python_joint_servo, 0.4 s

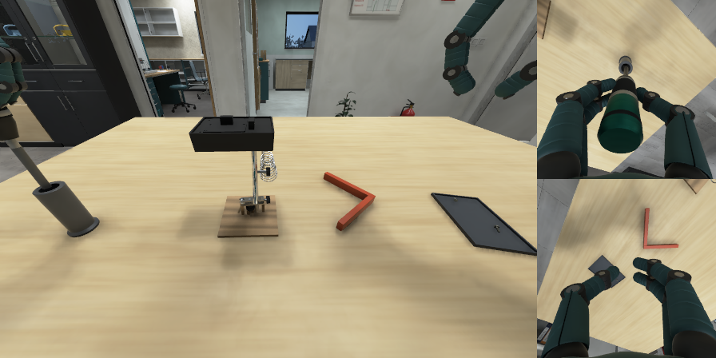R joints 81 73 -55 110 97 -98 16, 434 -256 258, 0 0 -100, 77 64 0, 18, tips 0 -19 145, 12 17 147, -12 17 147. L joints 83 86 -67 103 101 -91 -23, 437 368 243, -4 0 -100, -51 86 2, 25, tips 0 20 144, 12 -22 146, -12 -23 146. Torso joints 475. Base. Head 0 35. Camera 196 0 284, 82 0 -58, 0 -100 0
right.servo_j([1.417, 1.273, -0.959, 1.921, 1.685, -1.709, 0.279])
right.gripper.move(0.018)
right.move_thumb(0.000, -0.019, 0.145)
right.move_index(0.012, 0.017, 0.147)
right.move_middle(-0.012, 0.017, 0.147)
left.servo_j([1.447, 1.509, -1.164, 1.791, 1.764, -1.582, -0.409])
left.gripper.move(0.025)
left.move_thumb(0.000, 0.020, 0.144)
left.move_index(0.012, -0.022, 0.146)
left.move_middle(-0.012, -0.023, 0.146)
torso.move(0.475)
base.move(0.000, 0.000, 0.000)
head.move(0.001, 0.613)

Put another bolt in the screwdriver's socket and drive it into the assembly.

right.servo_j([1.416, 1.273, -0.960, 1.922, 1.685, -1.708, 0.279])
right.move_thumb(0.000, -0.018, 0.145)
right.move_middle(-0.012, 0.016, 0.147)
left.servo_j([1.572, 1.521, -1.080, 1.743, 1.833, -1.753, -0.408])
left.gripper.move(0.010)
left.move_thumb(0.000, -0.004, 0.133)
left.move_index(0.012, -0.001, 0.138)
left.move_middle(-0.012, -0.001, 0.138)
